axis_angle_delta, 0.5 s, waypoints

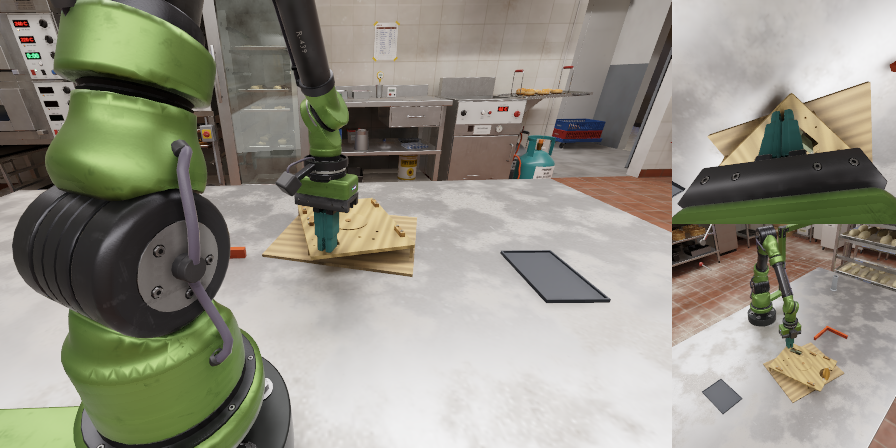R 310 -119 50, 0 1 -100, 44 90 1, 5. Camera -174 -122 314, 90 -2 -43, -3 -100 -1

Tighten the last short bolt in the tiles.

position: 0.2 0.2 -0.1; rotation: -0.01 0.02 -1.00 18.1; gripper: 0.5
